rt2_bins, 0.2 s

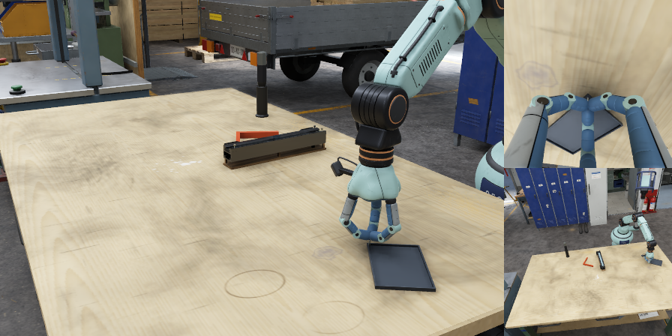R 564 132 18, 1 2 -100, -95 31 -1, 0, tips 0 -8 132, 7 4 132, -6 3 131. Base. Camera 1169 836 489, -43 -84 -34, -89 46 -1

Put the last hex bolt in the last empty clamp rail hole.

0 128 128 128 127 129 128 255 128 129 127 128 128 128 128 128 128 128 128 128
